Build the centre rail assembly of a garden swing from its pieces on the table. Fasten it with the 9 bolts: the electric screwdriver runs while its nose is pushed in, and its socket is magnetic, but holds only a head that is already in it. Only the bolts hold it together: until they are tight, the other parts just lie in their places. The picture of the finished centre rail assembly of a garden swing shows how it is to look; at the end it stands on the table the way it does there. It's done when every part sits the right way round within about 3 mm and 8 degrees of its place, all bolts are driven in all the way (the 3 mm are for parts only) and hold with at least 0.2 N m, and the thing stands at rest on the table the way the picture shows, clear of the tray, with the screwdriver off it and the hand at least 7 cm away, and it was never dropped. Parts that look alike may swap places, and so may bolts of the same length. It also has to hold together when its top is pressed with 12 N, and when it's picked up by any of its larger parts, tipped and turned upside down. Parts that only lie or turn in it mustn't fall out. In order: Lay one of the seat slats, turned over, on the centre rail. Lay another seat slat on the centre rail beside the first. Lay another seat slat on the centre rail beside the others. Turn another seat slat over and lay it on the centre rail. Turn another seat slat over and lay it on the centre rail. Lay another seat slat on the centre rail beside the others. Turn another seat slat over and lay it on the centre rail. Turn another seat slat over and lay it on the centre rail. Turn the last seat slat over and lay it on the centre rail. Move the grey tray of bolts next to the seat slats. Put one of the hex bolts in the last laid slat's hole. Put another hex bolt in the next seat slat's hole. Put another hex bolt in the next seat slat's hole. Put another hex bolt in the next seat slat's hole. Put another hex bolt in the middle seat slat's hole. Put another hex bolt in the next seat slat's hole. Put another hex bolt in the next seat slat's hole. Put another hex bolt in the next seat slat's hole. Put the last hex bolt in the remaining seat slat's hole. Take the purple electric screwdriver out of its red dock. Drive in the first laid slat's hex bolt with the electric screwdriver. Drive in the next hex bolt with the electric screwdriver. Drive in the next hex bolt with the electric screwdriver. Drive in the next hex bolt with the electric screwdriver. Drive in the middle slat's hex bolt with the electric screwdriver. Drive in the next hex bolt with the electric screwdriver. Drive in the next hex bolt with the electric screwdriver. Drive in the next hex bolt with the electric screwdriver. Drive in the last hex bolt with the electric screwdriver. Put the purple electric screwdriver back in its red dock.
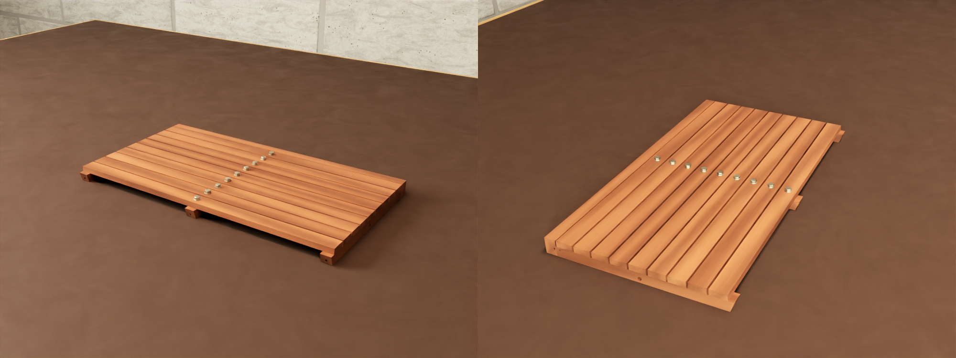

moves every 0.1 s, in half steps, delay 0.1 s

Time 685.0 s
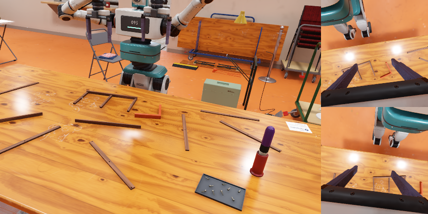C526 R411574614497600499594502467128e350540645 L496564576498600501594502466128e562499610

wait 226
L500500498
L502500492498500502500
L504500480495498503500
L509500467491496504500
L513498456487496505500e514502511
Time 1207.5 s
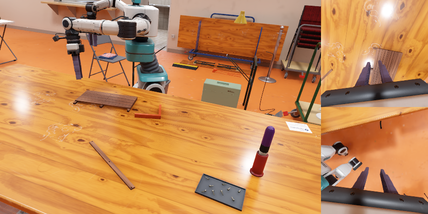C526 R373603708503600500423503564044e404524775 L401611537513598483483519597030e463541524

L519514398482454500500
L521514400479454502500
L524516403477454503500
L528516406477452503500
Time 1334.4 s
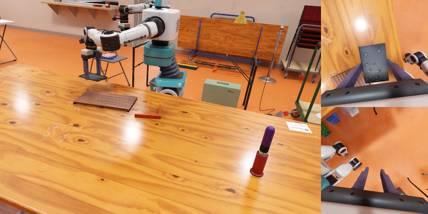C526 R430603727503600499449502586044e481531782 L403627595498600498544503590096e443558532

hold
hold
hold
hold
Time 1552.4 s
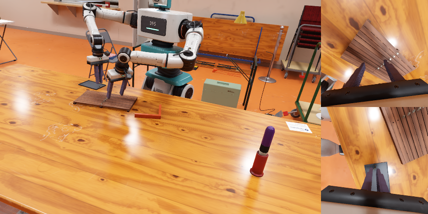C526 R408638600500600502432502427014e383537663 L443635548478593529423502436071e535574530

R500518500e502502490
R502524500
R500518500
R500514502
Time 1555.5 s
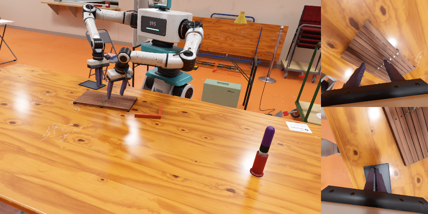C526 R409643600500600502432502427006e383539661 L443635548478593529423502436071e535574530

hold
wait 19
R498500502
R493500505
R490500508
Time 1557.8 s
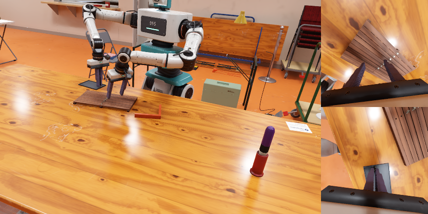C526 R408643600500600502432502427006e383539661 L443635548478593529423502436071e535574530

R488500510
R488500510
R486500509
R488500508
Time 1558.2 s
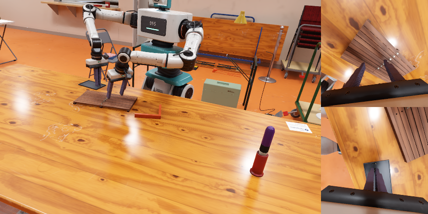C526 R406643602500600502432502427006e382539664 L442635548478593529423502436071e535574530

R495500505
R500500502500500500515
R500500500500500500504
R500492500
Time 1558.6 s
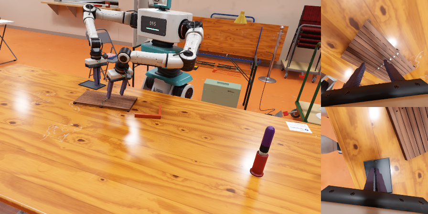C526 R405643603500600502432502427006e382539666 L443635548478593529423502436071e535574530

R500478500
R498470502502500500500
R493470505505500503500
R491474506507500506500
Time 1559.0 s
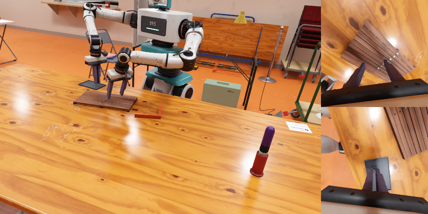C526 R404638604500600503432502427010e382537667 L443635548478593529423502436071e535574530

R492478507505500505500
R494486507503500505500
hold
hold
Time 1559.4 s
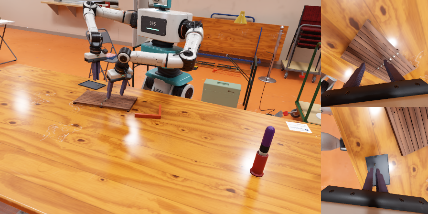C526 R403634605496600507432502427010e383534667 L443635548478593529423502436071e535574530

R500500500
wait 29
R503504496500502500500
R510514490500508500500
R518520483500512500500
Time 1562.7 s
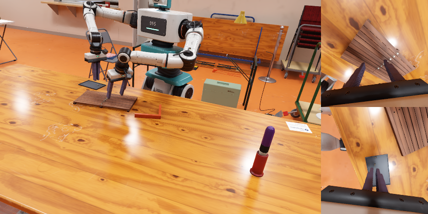C526 R403635604496600507431502428010e383534666 L443635548478593529423502436071e535574530

R522524482500514500500e507506465
R520524484500514500500
R511516488500508500500
R506512493
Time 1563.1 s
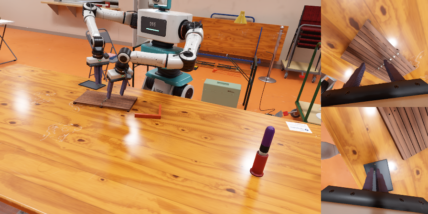C526 R407640601497600508424502435010e384536659 L443635548478593529423502436071e535574530

R503510496500502500500
R500510498
R500510500
R500508502
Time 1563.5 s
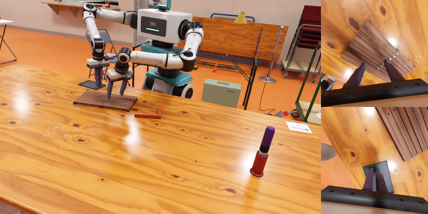C526 R408643600497600508423502436010e384538657 L443635548478593529423502436071e535574530

R500506500
R500504500
hold
R500504500500500500490
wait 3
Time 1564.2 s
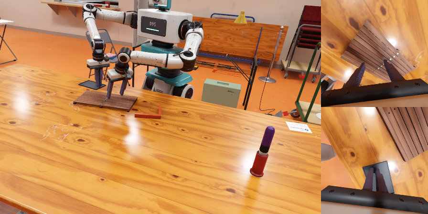C526 R408643600496600508423502436009e384538657 L443635548478593529423502436071e535574530

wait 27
R500498500
R500482500
R502466498496500497500
R506460493493500494500
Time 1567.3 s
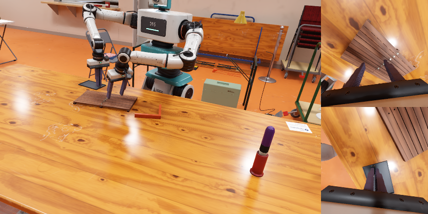C526 R408642600496600508423502436006e384537658 L442635548478593529423502436071e535574530

R510466484490500490500
R515476475485498485500
R517486469479498481500
R519494465474500478500
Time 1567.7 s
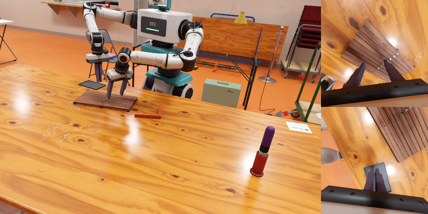C526 R410634597504600499424503435006e383536664 L443635548478593529423502436071e535574530

R522498462472500478500e492520537
R525496460472500478500
R525496460472500478500
R523496460472500476500
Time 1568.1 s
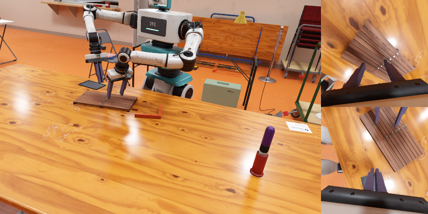C526 R415633588521596480425502434006e381540671 L443635548478593529423502436071e535574530

R523494460472500476500
R524494464472500478500
R522492464472500478500
R522490464472500476500
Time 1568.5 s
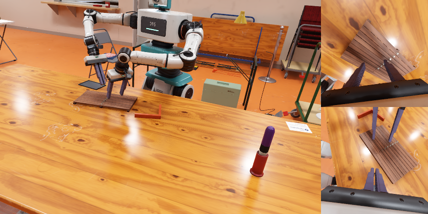C526 R420632581535586463425502434006e381548677 L442635548478593529423502436071e535574530

R524492464472500476500
R524492464472500478500
R522490464472500478500
R521488466472500478500
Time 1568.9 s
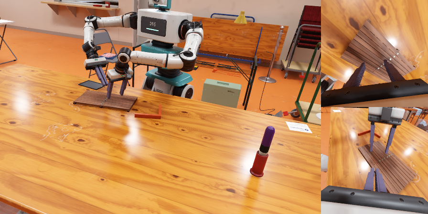C526 R425630572549569447426502433006e381559680 L443635548478593529423502436071e535574530

R521490466472500478500
R519492465474500478500
R519496467475500481500
R516502471481502484500
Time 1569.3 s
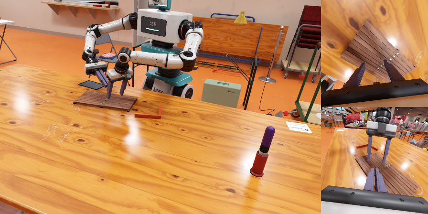C526 R430627564561544434426501433006e385574681 L443635548478593529423502436071e535574530

R517510477486502489500
R516516483491500494500
R511520488
R506518491498500500500
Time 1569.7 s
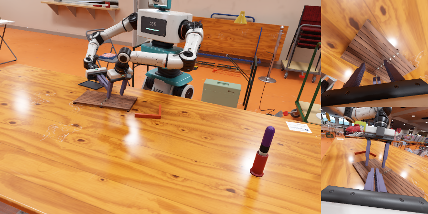C526 R434629558564531429426500433006e390585679 L443635548478593529423502436071e535574530

R505512495
R502510498
R500506500
R500504500
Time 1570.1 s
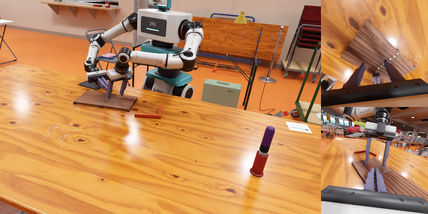C526 R435632557564530429426500433006e391588678 L443635548478593529423502436071e535574530

hold
hold
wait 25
R500502500
hold
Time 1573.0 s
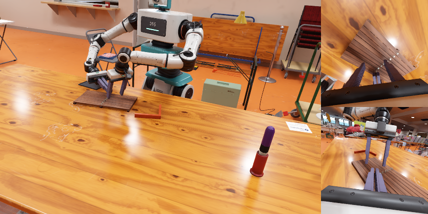C526 R435633557564530429426500433006e391588678 L443635548478593529423502436071e535574530

R500504500
R500504500
R500506500
R500506500
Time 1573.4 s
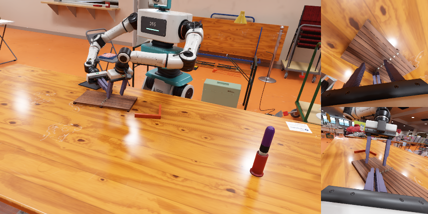C526 R435634557564530429426500433006e392588678 L443635548478593529423502436071e535574530

R500504500
hold
R500504502
hold
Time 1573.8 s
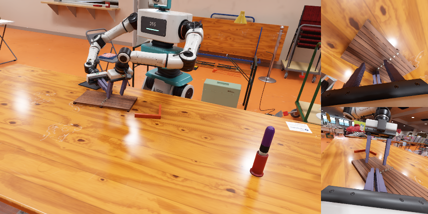C526 R435634557564530429426500433006e392589677 L443635548478593529423502436071e535574530

hold
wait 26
R500502500
R500506500
R500508500
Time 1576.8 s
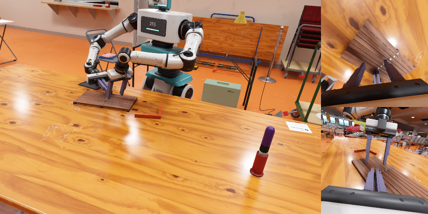C526 R435635557564530429426500433006e392589678 L443635548478593529423502436071e535574530

R500506500
R500504500
R500502500500500500515
R500502500500500500505
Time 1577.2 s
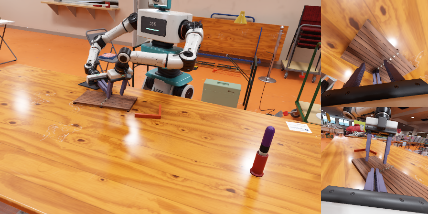C526 R435636557564530429426500433006e393590677 L443635548478593529423502436071e535574530

hold
hold
hold
R500492500e494486499
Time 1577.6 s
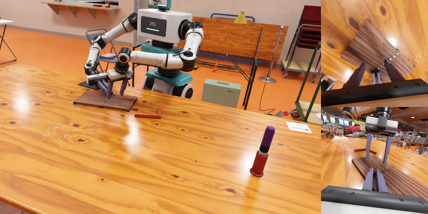C526 R435637557564530429426500433011e393590677 L443635548478593529423502436071e535574530

R500482502
R497478504 L500500508
R498476502 L502500519
R498472502502500498500 L504500521
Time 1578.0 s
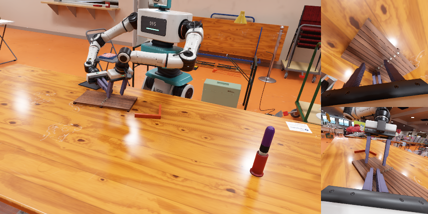C526 R434633558564530429425500433011e391587678 L443635549478593529423502436071e535574530

R497470504505500497500 L505502517
R495470505511504496500 L502500511
R496474507520508492504 L501500504
R495484513531510486500
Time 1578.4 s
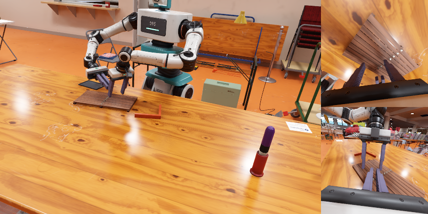C526 R434626558563533430424506435011e388582679 L443635552478593529423502436071e536574530

R492496517541514482500
R490502518545518481500
R492506521547520481506
R489508522546524483500
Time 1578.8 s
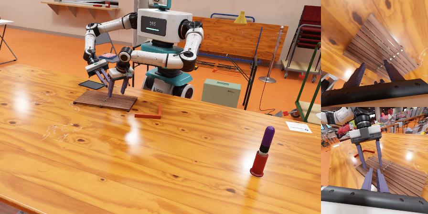C526 R432626562560546434420535451017e384569678 L443635552478593529423502436071e536574530

R491508523546526483497
R491506523544528483500
R491506523544530485500e496418471
R491506523544532485500
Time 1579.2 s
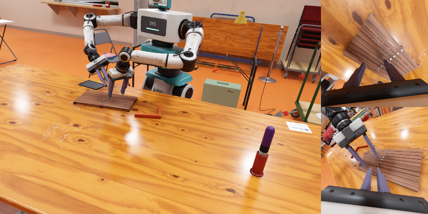C526 R430628568554560441419557485017e381554675 L443635552478593529423502436071e536574530

R491506523544532487500
R489506524543534489500
R489504524541538488503
R489506524539540490500e524432464
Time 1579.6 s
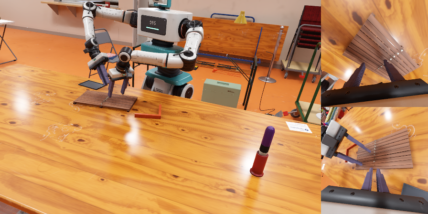C526 R427629574546573450427563525014e382535667 L443635552478593529423502436071e536574531

R487506524539538492500e523444468
R489504524538540494500e523450470
R491502523536542495500e522458474
R489504524535544497500e519470479
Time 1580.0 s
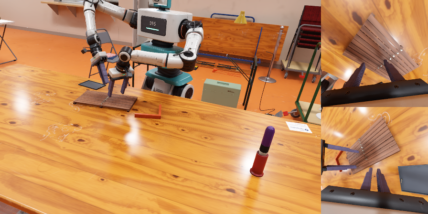C526 R425630580537584460444555563017e387522660 L443635552478593529423502436071e536574530

R487504524535544497500e514476482
R489502524531546498505e514478480
R489502524531548500503e516478481
R489504524530548502500e517482477
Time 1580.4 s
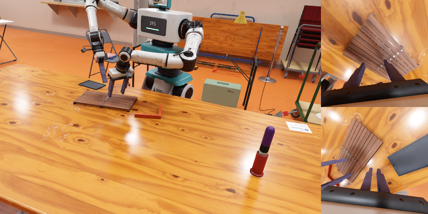C526 R422630586526592471472536589017e391516657 L443635552478593529423502436071e536574530

R487504522528548504504e519482475
R487502522525550505500e519482475
R489502524525550507500e517488477
R489502524523548509500e512496480
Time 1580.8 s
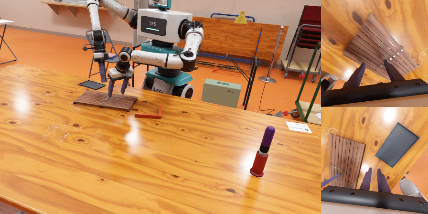C526 R420631591514598483507516599020e395512652 L443635552478593529423502436071e536574530

R487506522520546510500e506504483
R490510518516540510500e501510484
R495512515512530509500e499514485
R496512511507520506500
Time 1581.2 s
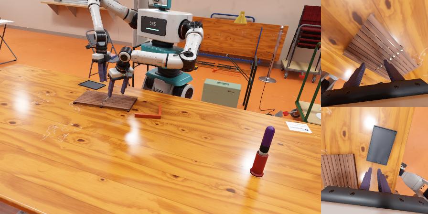C526 R418632595503600495538504593021e396513648 L443635552478593529423502436071e536574530

R497510505504510503500e493514496
R500508502
hold
R500500500500500500500
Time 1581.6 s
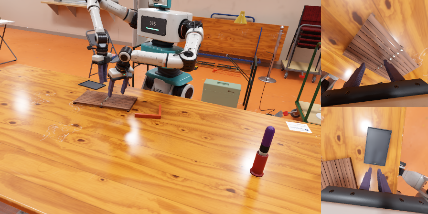C526 R418634596501600497544502590021e395516646 L443635552478593529423502436071e536574530

hold
hold
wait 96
R488512508e485520513
R472528519e467544532
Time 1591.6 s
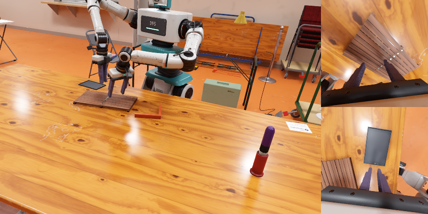C526 R417634597500600497544502590021e395516646 L443635552478593529423502436071e536574530

R467536522e464552535
R474534519e472546529
R488524510
R495516505e490524508
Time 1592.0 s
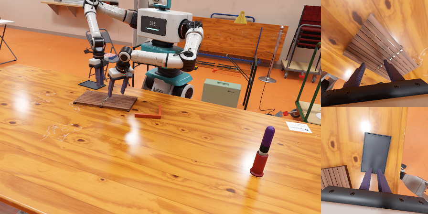C526 R411642601501600497544502590021e388526653 L443635552478593529423502436071e536574530

R500510502
R500506500e494516507
hold
hold
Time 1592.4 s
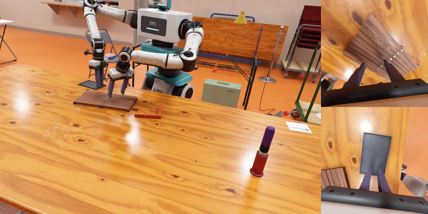C526 R411643601501600497544502590021e387530655 L443635552478593529423502436071e536574530

hold
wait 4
Re497508504
R500500500
R500498500e494512507
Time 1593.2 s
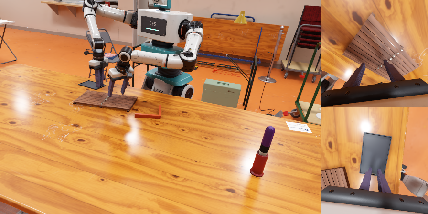C526 R411643601500600497544502590021e386531655 L443635552478593529423502436071e536574530

R502498498
R502500498e495514505
R503500496
R502500498e497510504
